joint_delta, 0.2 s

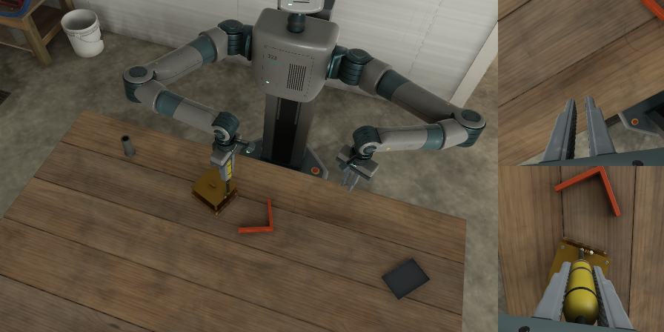R joints 98 29 -91 111 -83 90 2, 540 -88 221, 0 0 -100, 98 -18 0, 31. L joints 100 66 -92 131 98 -93 -137, 446 330 218, 0 0 -100, -36 -93 0, 14. Torso joints 668. Base. Camera 1307 218 1468, -54 -16 -82, -32 95 2

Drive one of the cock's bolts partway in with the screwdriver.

R499495497491499504496469 L500500500499500500500500 B500500500
